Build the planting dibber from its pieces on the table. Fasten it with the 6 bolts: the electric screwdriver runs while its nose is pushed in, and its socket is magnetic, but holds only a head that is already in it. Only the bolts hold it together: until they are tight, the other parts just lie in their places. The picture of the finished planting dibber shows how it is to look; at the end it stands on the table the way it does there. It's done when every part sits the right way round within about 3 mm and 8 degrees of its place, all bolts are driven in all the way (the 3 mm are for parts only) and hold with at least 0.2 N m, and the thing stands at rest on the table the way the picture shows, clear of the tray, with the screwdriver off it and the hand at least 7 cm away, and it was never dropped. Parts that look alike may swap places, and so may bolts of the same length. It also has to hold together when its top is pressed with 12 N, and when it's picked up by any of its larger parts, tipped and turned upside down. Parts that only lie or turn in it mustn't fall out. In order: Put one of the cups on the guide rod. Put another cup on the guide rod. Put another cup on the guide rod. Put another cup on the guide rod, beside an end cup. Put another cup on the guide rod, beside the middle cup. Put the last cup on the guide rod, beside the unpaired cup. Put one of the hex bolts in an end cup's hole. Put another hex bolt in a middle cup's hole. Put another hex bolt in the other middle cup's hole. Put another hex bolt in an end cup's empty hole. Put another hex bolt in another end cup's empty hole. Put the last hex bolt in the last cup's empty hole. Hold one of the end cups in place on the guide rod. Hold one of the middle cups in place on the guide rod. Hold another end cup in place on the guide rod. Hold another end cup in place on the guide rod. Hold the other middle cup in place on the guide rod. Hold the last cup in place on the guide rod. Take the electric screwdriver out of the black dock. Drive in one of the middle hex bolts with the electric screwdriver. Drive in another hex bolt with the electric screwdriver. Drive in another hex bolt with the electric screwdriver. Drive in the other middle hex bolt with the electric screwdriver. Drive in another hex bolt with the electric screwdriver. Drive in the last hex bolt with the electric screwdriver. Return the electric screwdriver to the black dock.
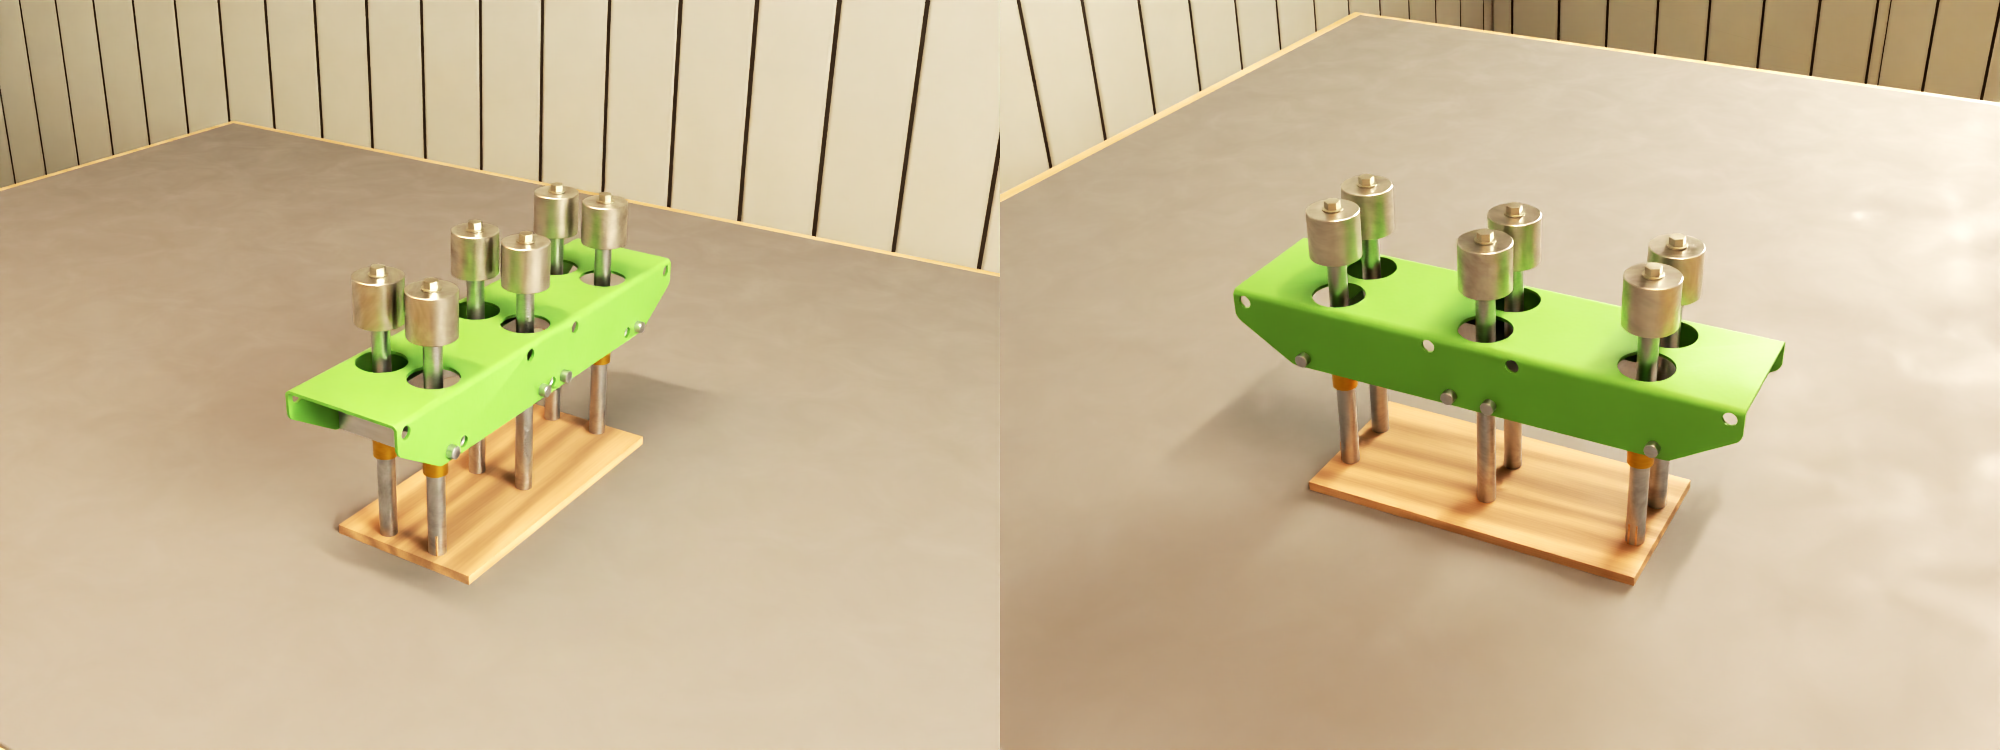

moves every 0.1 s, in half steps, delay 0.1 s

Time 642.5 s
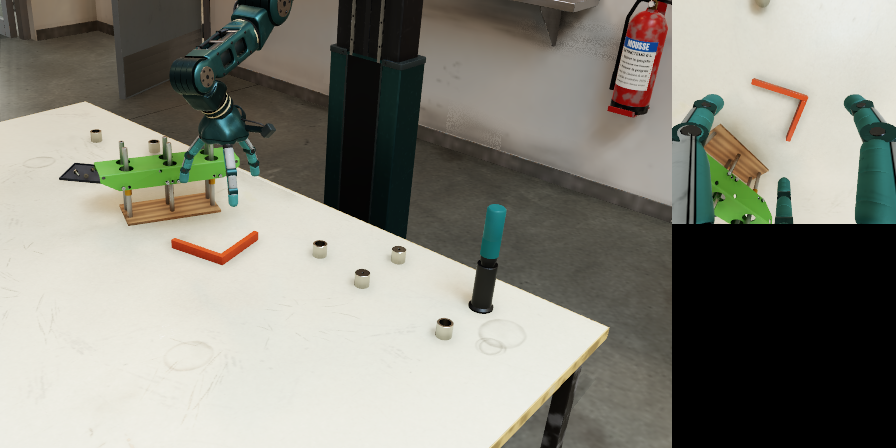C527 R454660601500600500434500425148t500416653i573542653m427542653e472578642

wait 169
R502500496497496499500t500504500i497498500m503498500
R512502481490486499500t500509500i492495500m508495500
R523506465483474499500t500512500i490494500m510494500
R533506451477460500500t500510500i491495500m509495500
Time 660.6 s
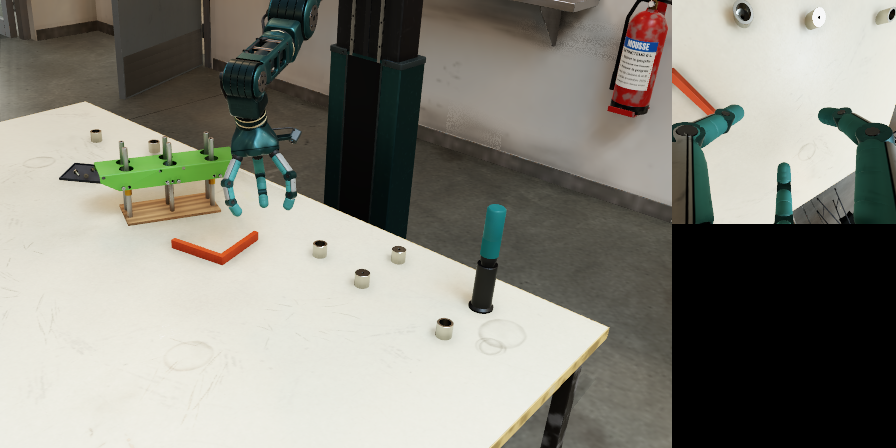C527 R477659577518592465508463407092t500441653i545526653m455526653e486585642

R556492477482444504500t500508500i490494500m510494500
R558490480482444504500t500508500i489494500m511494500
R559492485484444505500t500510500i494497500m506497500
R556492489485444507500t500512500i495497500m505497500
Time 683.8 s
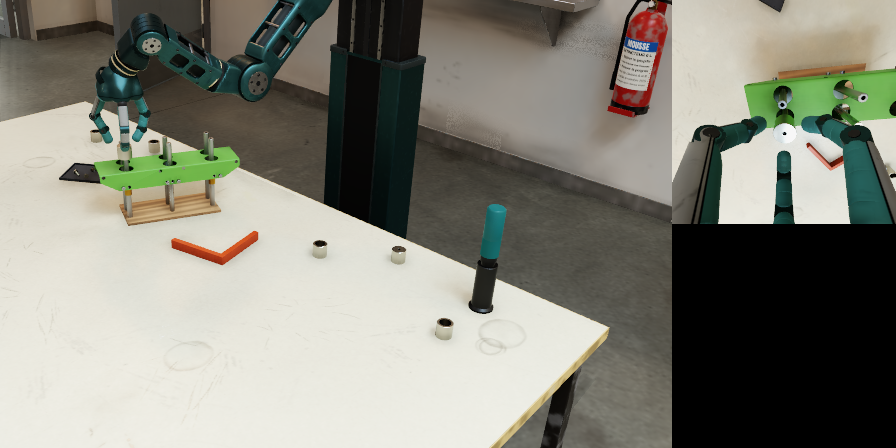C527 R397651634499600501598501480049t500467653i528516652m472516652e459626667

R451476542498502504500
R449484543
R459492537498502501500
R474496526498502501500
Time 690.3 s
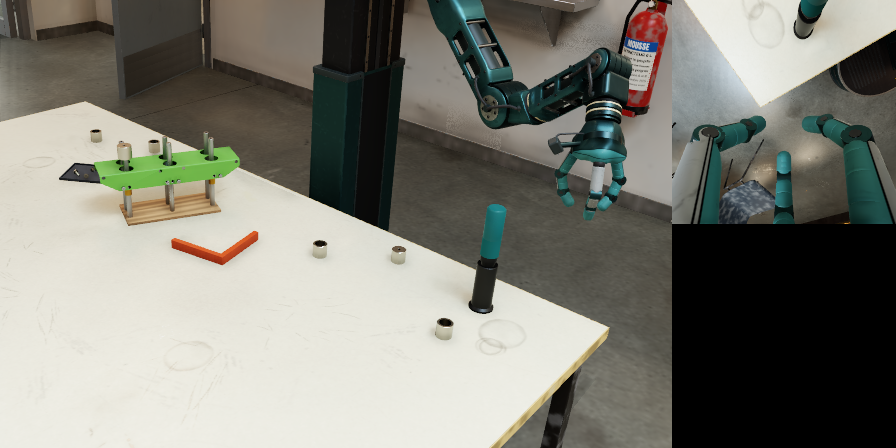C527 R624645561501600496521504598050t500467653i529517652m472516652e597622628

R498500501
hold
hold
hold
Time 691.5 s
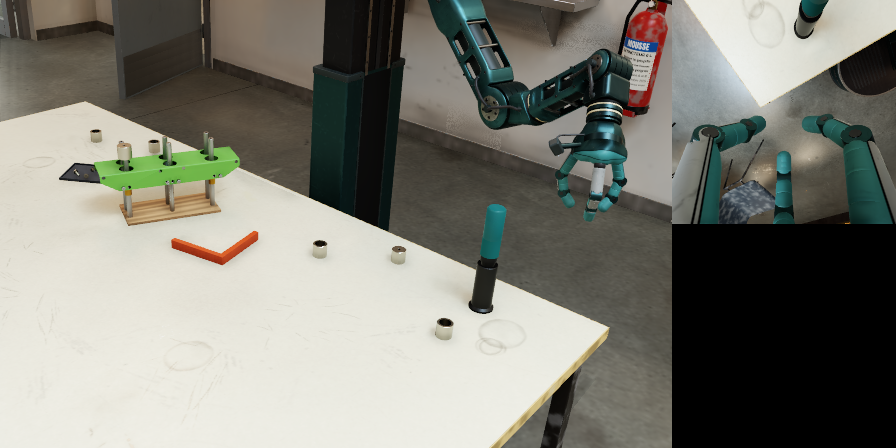C527 R624646561501600496521504598050t500467653i529517652m472516652e597622628

E337468
E342469
E355472
E377476
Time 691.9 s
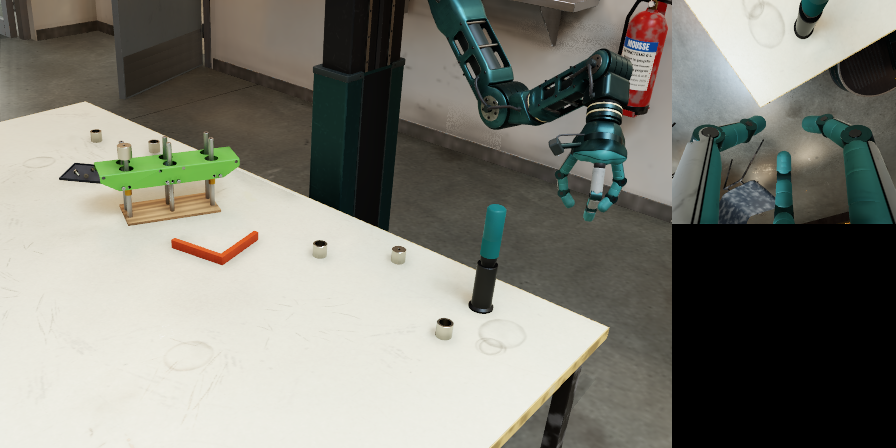C527 R624646561501600496521504598050t500467653i529517652m472516652e597622628

E405481
E438488
hold
hold
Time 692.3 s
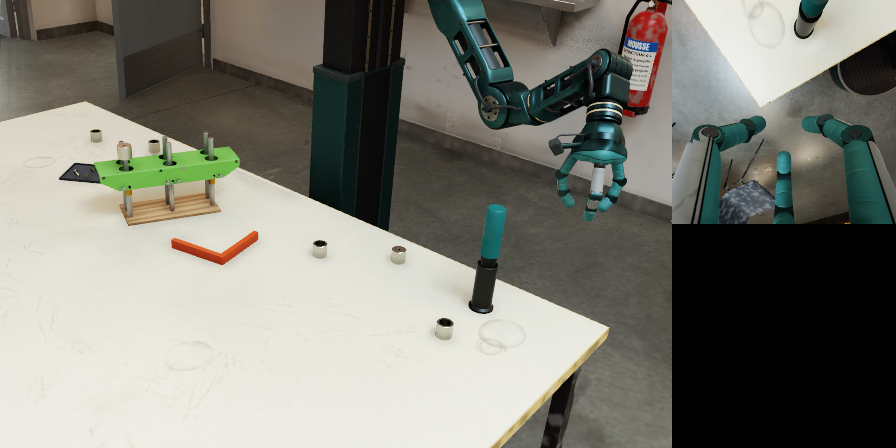C527 R624646561501600496521504598050t500467653i529517652m472516652e597622628

hold
hold
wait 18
R496498498
R483496482
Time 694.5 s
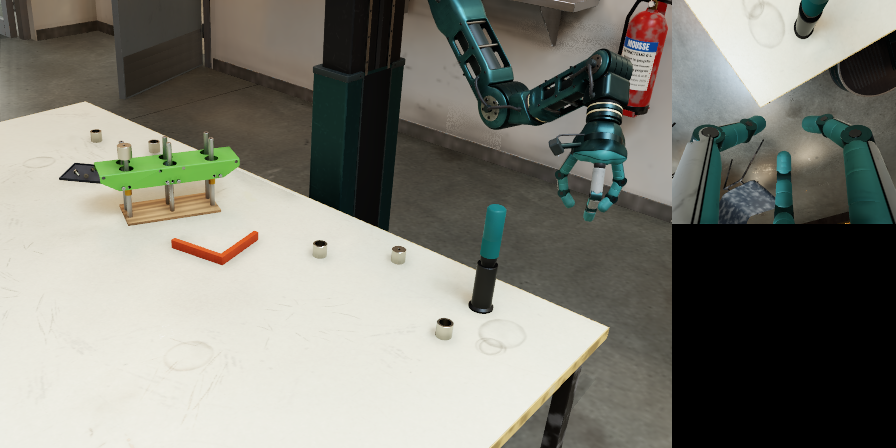C527 R624646561501600496521504598050t500467653i529517652m472516652e597622628

R464492466497502499500
R442492448496506498500
R427492439495506496500
R415496439494506494500
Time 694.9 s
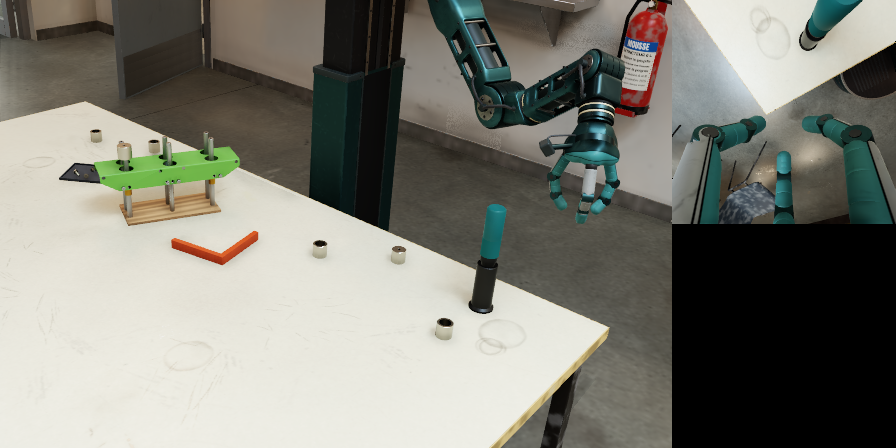C527 R617644554501600494523505597050t500467653i529517652m472516652e593621625

R411504443494508494500
R410510449493508492500
R408514454491510493500
R406524463493510492500
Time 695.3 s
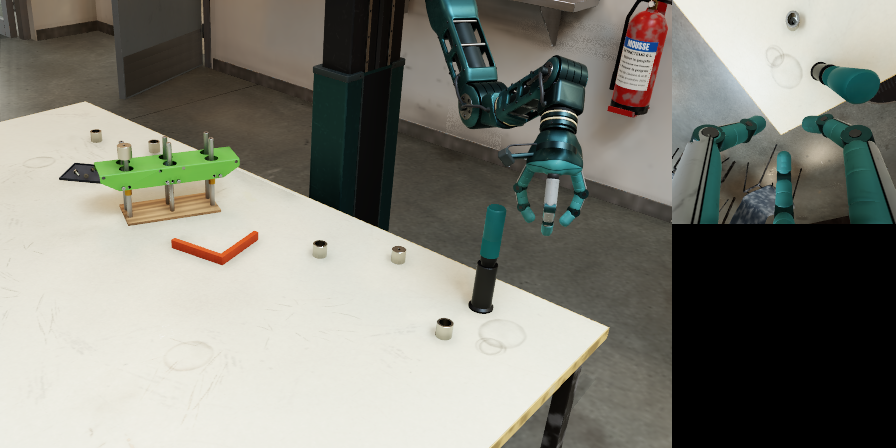C527 R598645541506599490529508596050t500467653i529517652m472516652e583620619

R405536468493510492500
R407548476493512492500
R414558484493512492500
R424570489491510493500
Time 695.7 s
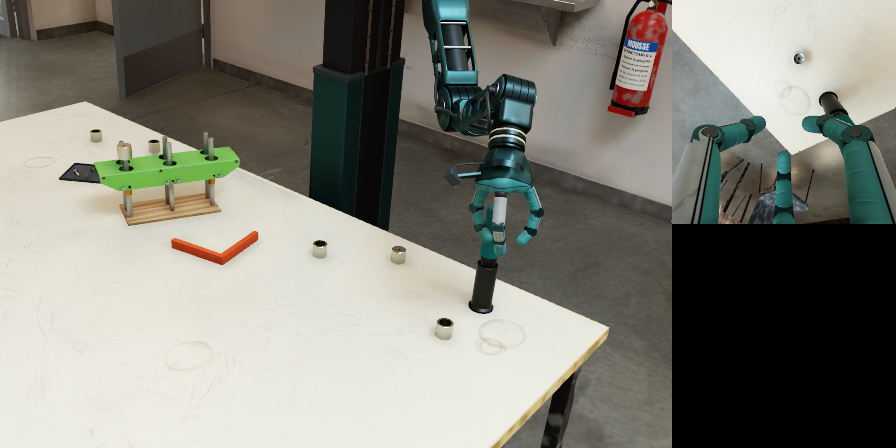C527 R578652534510598485537510592050t500467653i529517652m472516652e571623619

R434582495491510493500
R451590499494508494500
R465592500496506498500
R479584501497504499500
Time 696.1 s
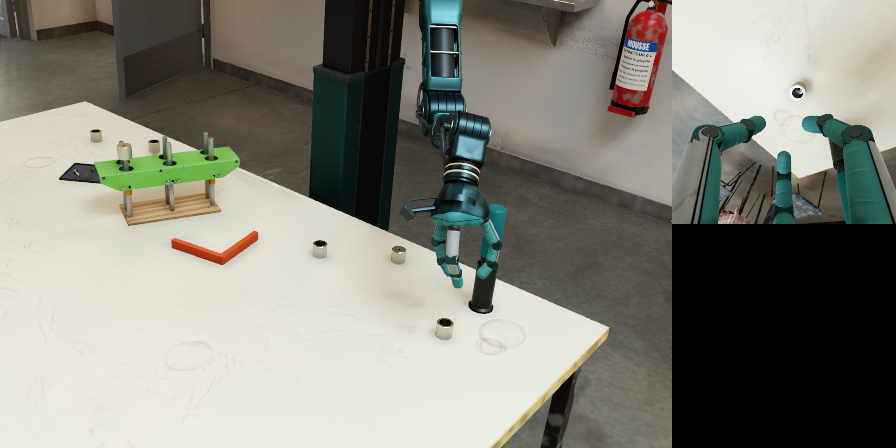C527 R564669532514597480544512589050t500466653i529517652m472516652e564628624

R489570502
R497552502
R498536501
R500518500
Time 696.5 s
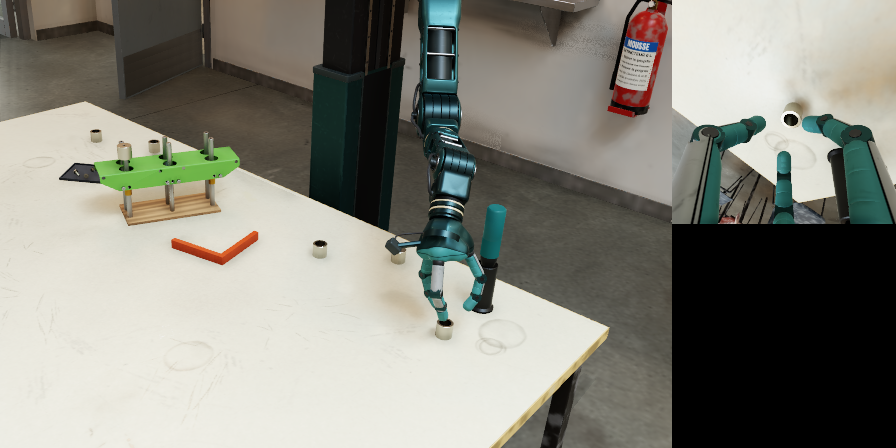C527 R561685533514597479545513588050t500466653i529517652m472516652e562629626

hold
hold
hold
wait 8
R498504501
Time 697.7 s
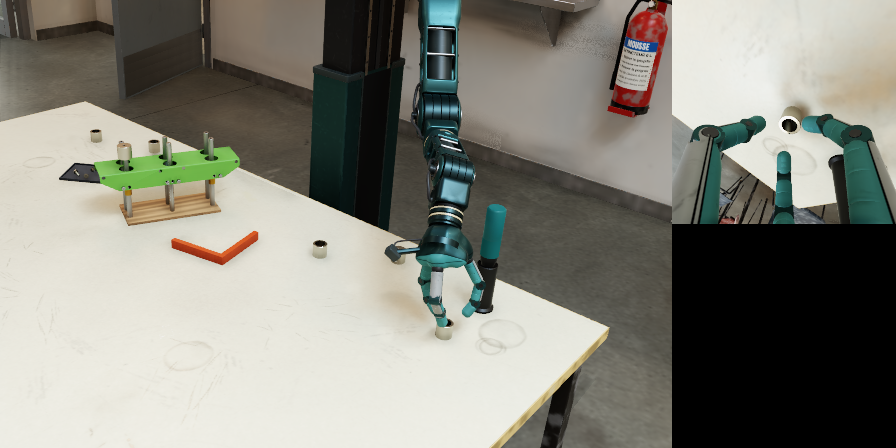C527 R561687533514597479545513588050t500466653i529517652m472516652e562629626

R497520502499500498500
R498534504
R498536504
R498530504
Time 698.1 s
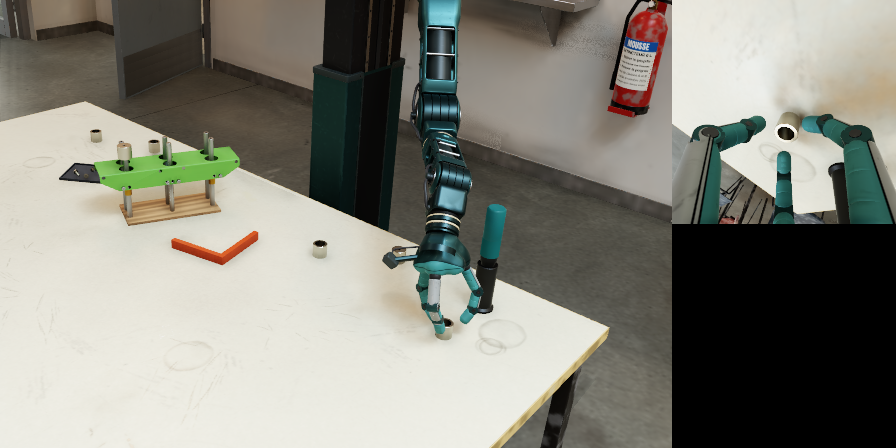C527 R561692533515596478545513588050t500466653i529517652m472516652e562630626

R498516501
hold
R500500500
Rt500504500i498499501m503498500
Rt500510500i493496501m508496500
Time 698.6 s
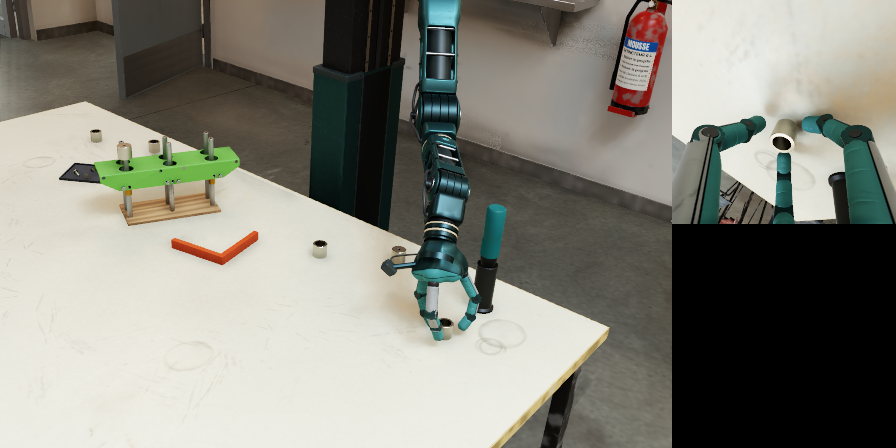C527 R560695533515596478545513588049t500466653i528516652m472516652e562629626

Rt500513500i490494500m510494500
Rt500513500i489494500m510494500
Rt500503499i497498499m503498499
Rt500505497i493496497m507496497
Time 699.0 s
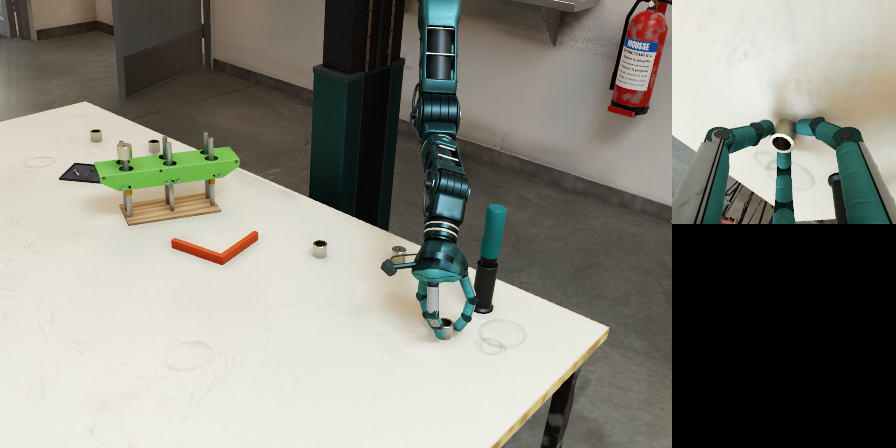C527 R560695533515596478545513588029t500478653i520512653m480512653e562629626

Rt500510494i487493493m513493493
Rt500513494i485491492m516491492
hold
Rt500511495
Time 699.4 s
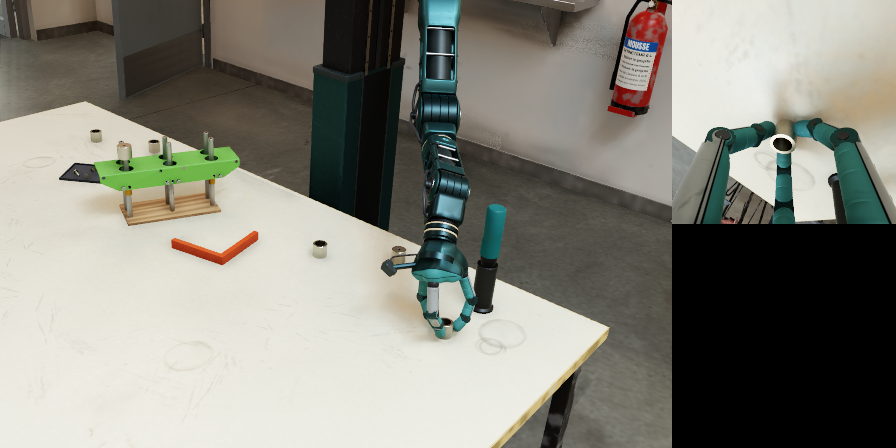C527 R560695533515596478545513588026t500480652i519511652m481511652e562630626

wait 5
Rm514491492
hold
hold
hold
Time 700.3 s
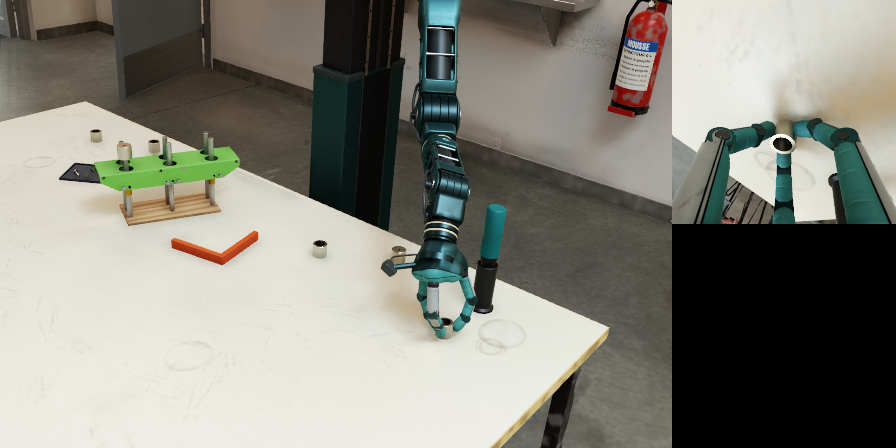C527 R560695533515596478545513588025t500480652i518511652m482511652e562629626

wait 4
Rm514491493
Rm514491493
R499486503500502500500m514491493
R495466508502502499500m514491493
R482456529509508499500m514491493
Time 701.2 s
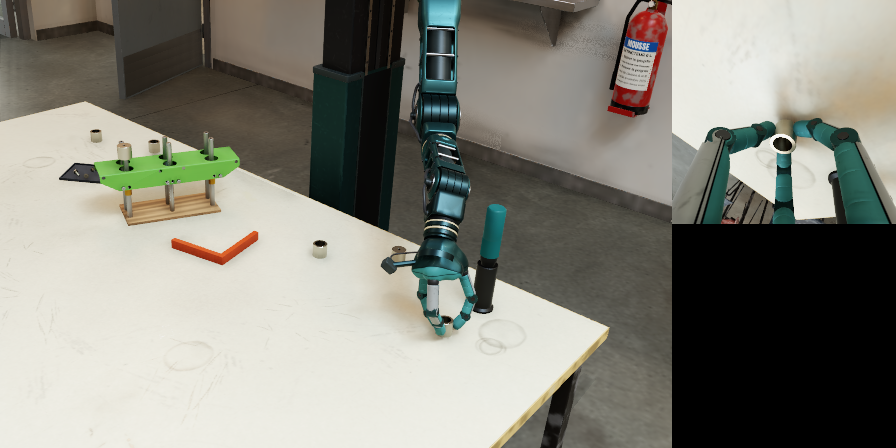C527 R560693534515596478546513588025t500480652i518511652m482511652e562630627

R466458557521516499500m514491493
R453466579528522500500
R447476592533524501500
R445486595535526500500
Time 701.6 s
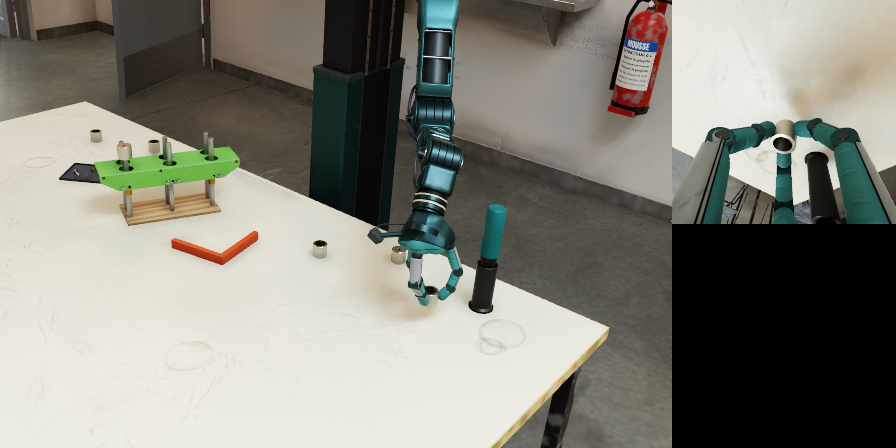C527 R552684547513599491557500582025t500480652i518511652m482511652e560633631

R446492597535528500500
R443496596536528502500i486491492
R441500593538528501500m514491493
R441502593538528501500m514491493
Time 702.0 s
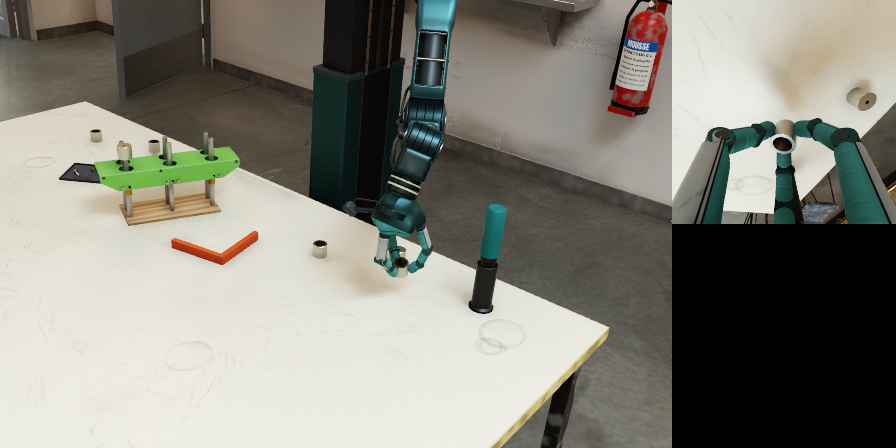C527 R541683568513598513572482567025t500480652i518511652m482511652e557636636

R442504595536528502500i487491493m514491493
R443506596536528502500i487491493m514491493
R444506598537526499500i487491493m514491493
R444508598537526499500i487491493m514491493
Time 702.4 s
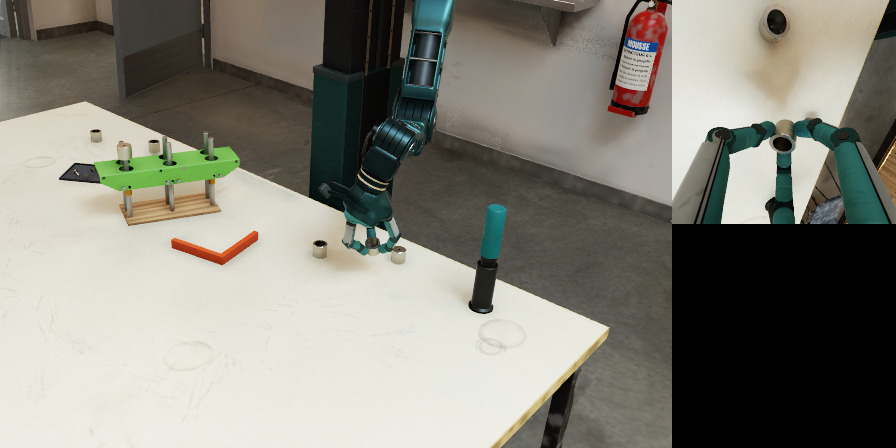C527 R529684588517592534583468545025t500480652i518511651m482511652e552637638

R444510598536528502500i487491493m513491493
R445512595536528502500i487491493m513490493
R444512594535526500500i487491493m513490493
R442514595535526500500i487491493m513490493
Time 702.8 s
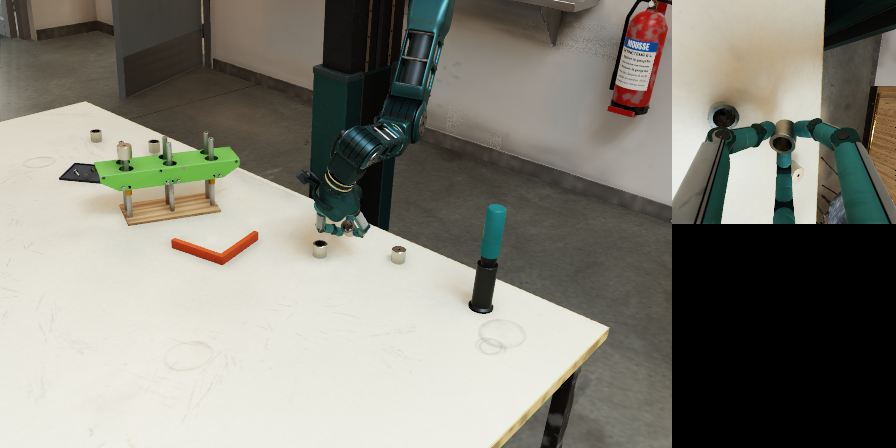C527 R517686609526581552590460517025t500480652i518511651m482511652e546637642

R442516595534526503500i487491493m513490493
R449518586532524502500i487491493m513490493
R455518573528520500500i487491493m513490493
R465518555522514501500i487491493m513490493
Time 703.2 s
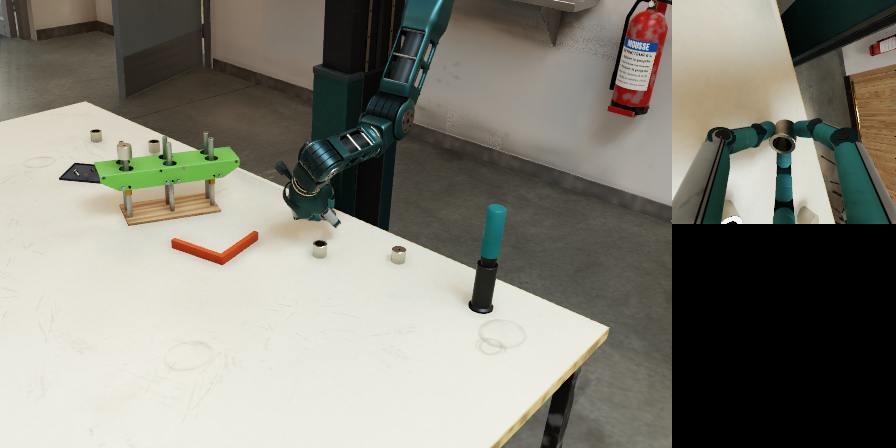C527 R506689629537568564591459490025t500480652i518511651m482511652e539637644

R477518537513510502500i487491493m513490493
R488512519506506503500i487491493m513490493
R495506508i487491493m513490493
Ri487491493m513490493
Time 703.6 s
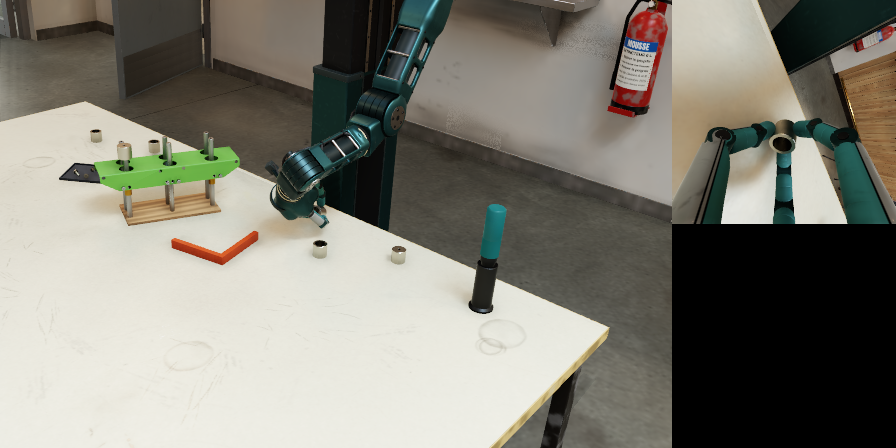C527 R502692636541562567590461480025t500480652i518511651m482511652e534635644

R502500499500498500500i487491493m513490493
Ri487491493m513490493
Ri487491493m513490493
Ri487491493m513490493
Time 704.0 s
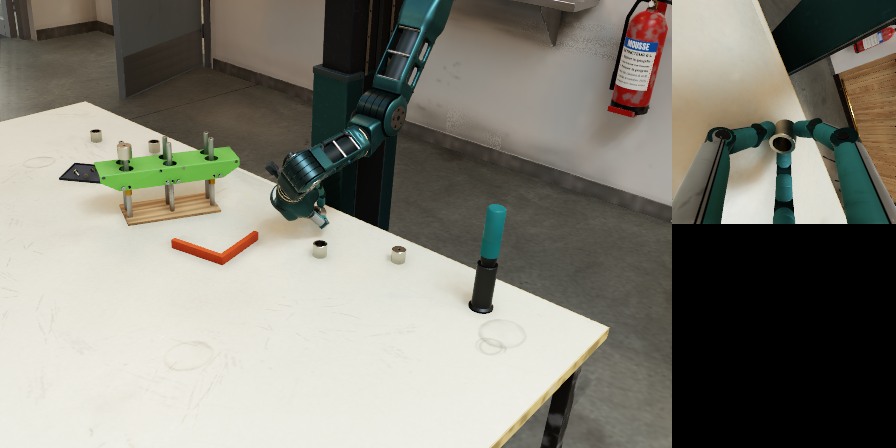C527 R502692636541562567590461481025t500480652i518511651m482511652e534635644

Ri487491493m513490493
Ri487491493m513490493
Ri487491493m513490493
Ri487491493m513489493
R500502500i487491493m513489493
R500506500t500510496i487491493m513489493
R502510499501498497500i487491493m513489493
R502510499i487491493m513489493
R502508499t500505498i493495497m507494497
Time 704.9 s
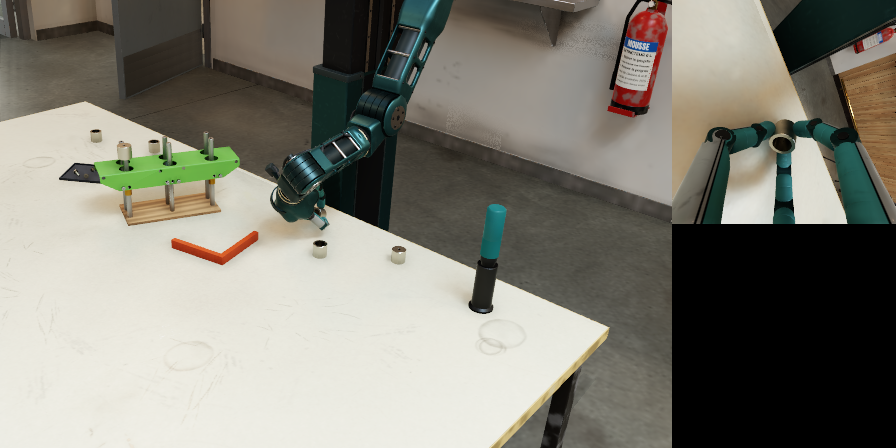C527 R502693636541562567590460482025t500479652i518510651m482511652e534634643

Rt500501500i499500500m500500501
Rt500499500i501500500m499500500
Rt500499500i501501500m499501500
R501500502t500499499
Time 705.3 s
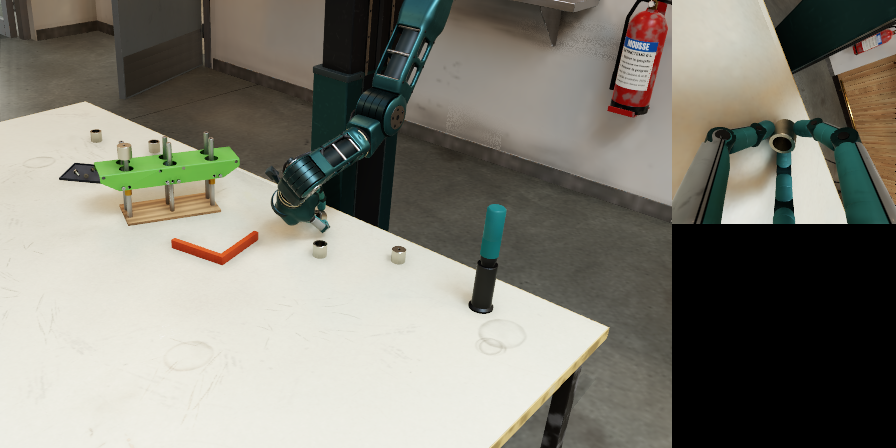C527 R502694635541561568590460482028t500478652i519511652m480511653e534634643

hold
Rm500500499
hold
Rt500498500i502501499m499501499
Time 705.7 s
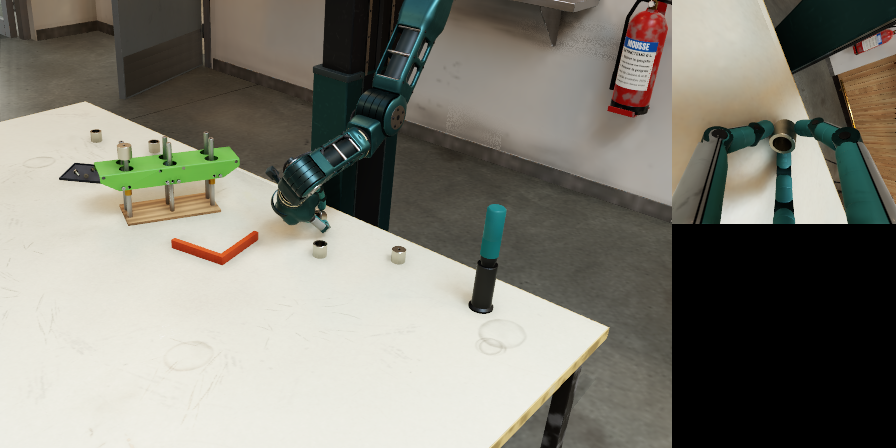C527 R502694636541561567590460482030t500477652i520512652m480512652e534634643

R500498500i502501500m499501500
Rt500497500i503501500m498501500
Rm498501500
R500498500t500496500i503502500m496502500
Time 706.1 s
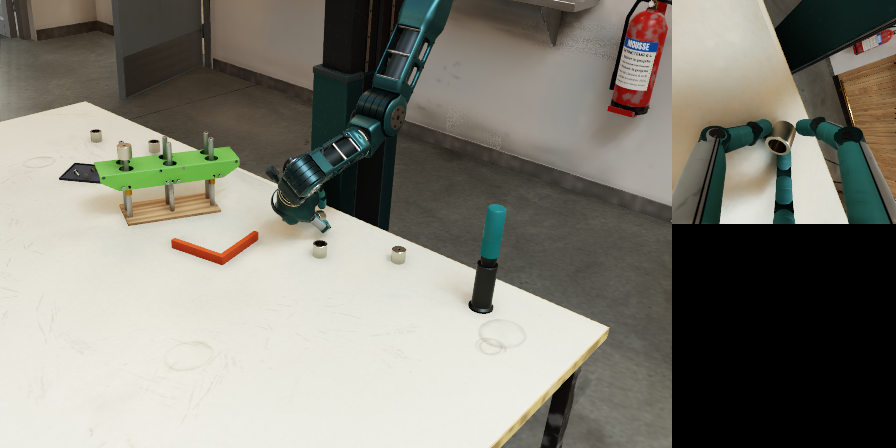C527 R502694636541561567590460482034t500474652i522513652m478513652e534634643

Rt500496501i503502501m496502501
Ri503502501
hold
Rt500497500i503502500m498501500
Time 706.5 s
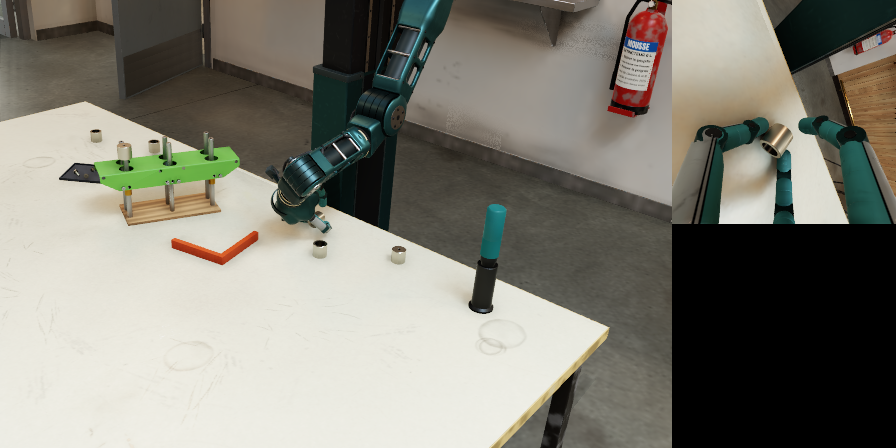C527 R502694636541561567590460482043t500470653i525515653m474515652e534634643

R500498500m498501500
hold
R500498500
hold
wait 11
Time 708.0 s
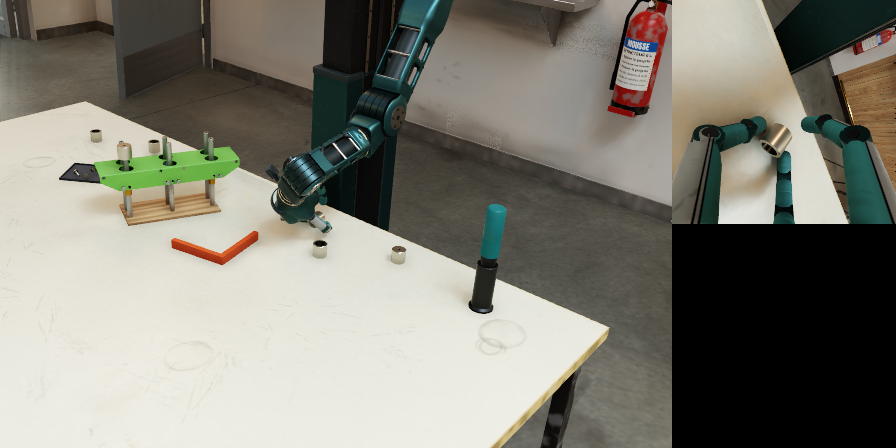C527 R502693636541561567590460482048t500467652i528516652m472516652e534634643

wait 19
R500498500
R500484500
R500470500t500498500i502501500m498501500
R499464498495498503500t500492500i507504500m493504500
R499466494489496509500
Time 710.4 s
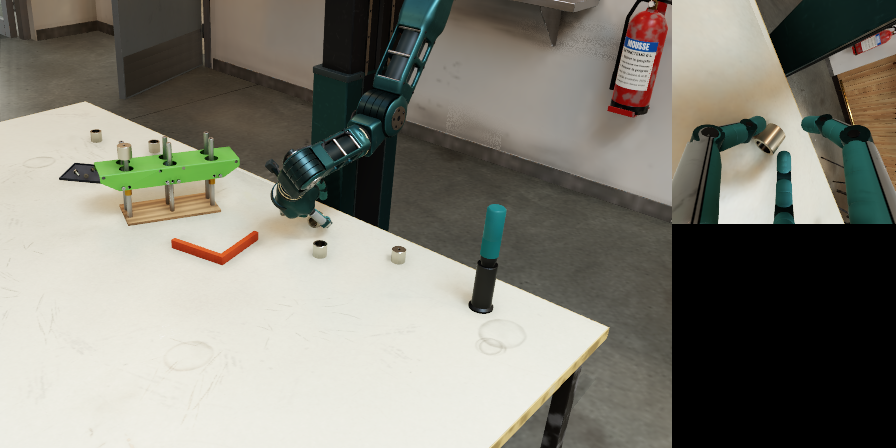C527 R502689635541562567590460482050t500466652i529516652m471516653e534635644

R491478484477504516500
R481492476466516520500
R474498476460526523500
R471498482460530523500
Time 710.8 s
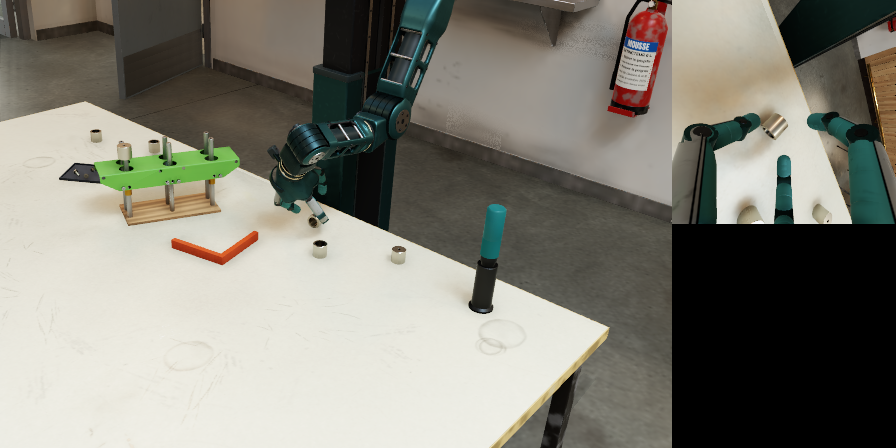C527 R499686631535579551594469483063t500460652i534520652m466520653e537638649

R471496489462534522500
R475496496463536524500
R479494501463536524500
R483492503463536524500
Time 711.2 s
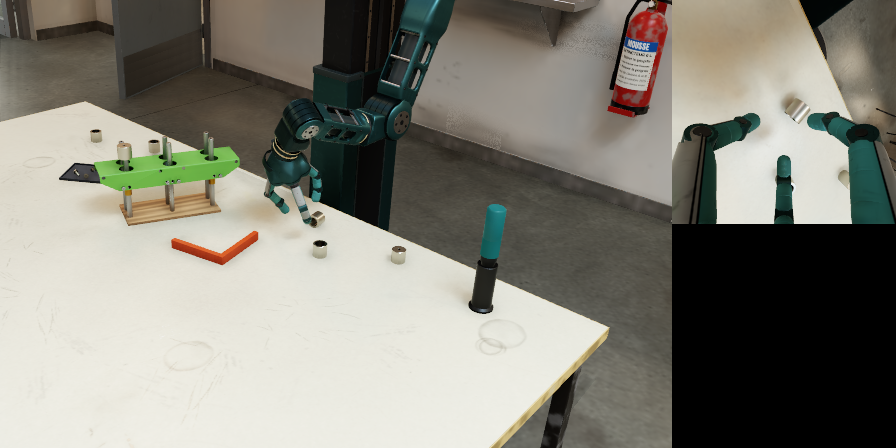C527 R493686628528594517592479467063t500460652i535520652m465520653e539641656

R489490504462534522500
R495490508460534523500
R504492511460534523500
R515494514459532522500
